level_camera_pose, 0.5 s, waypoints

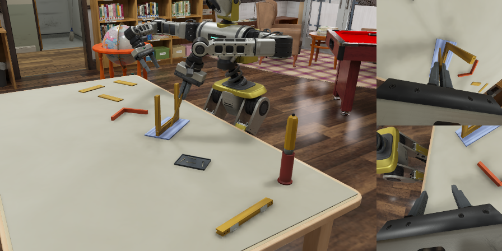R -184 434 1799, 52 80 -29, -61 12 -78, 59. L -20 428 1317, -31 94 14, -87 -35 36, 5. Base. Camera 613, 0 39 92, 100 0 0
R454609700552580471439512422059 L495607579469594514413465536005 B500500500

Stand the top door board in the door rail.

R439617725537591480440507420063 L488609582468594514413465536000
